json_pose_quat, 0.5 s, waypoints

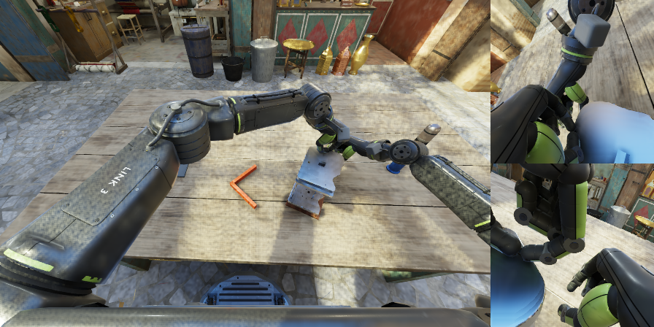R 539 -316 83, 13 43 -90, 96 19 22, 9, tips 15 30 124, 15 64 126, 7 43 75, -10 41 66, -22 39 60. L 494 -268 156, 1 -5 -100, -34 94 -5, 0, tips 18 -37 106, 19 -53 108, 7 -45 63, -10 -43 56, -22 -41 51. Base. Head 0 50. Camera 101 -4 564, 64 0 -77, 0 -100 0
{"right": {"position": [0.539, -0.316, 0.083], "rotation": [0.085, -0.600, -0.767, -0.213], "gripper": 0.009, "thumb": [0.015, 0.030, 0.124], "index": [0.015, 0.064, 0.126], "middle": [0.007, 0.043, 0.075], "ring": [-0.010, 0.041, 0.066], "little": [-0.022, 0.039, 0.060]}, "left": {"position": [0.494, -0.268, 0.156], "rotation": [0.002, -0.175, 0.984, -0.024], "gripper": 0.000, "thumb": [0.018, -0.037, 0.106], "index": [0.019, -0.053, 0.108], "middle": [0.007, -0.045, 0.063], "ring": [-0.010, -0.043, 0.056], "little": [-0.022, -0.041, 0.051]}, "base": [0.000, 0.000, 0.000], "head": [0.001, 0.872]}

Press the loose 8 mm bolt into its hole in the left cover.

{"right": {"position": [0.538, -0.316, 0.083], "thumb": [0.015, 0.029, 0.124], "index": [0.015, 0.065, 0.125], "ring": [-0.010, 0.040, 0.065], "little": [-0.021, 0.039, 0.059]}, "left": {"position": [0.492, -0.269, 0.159], "gripper": 0.001, "thumb": [0.018, -0.041, 0.105], "index": [0.020, -0.047, 0.104], "middle": [0.007, -0.045, 0.065], "ring": [-0.010, -0.043, 0.057], "little": [-0.021, -0.042, 0.052]}}
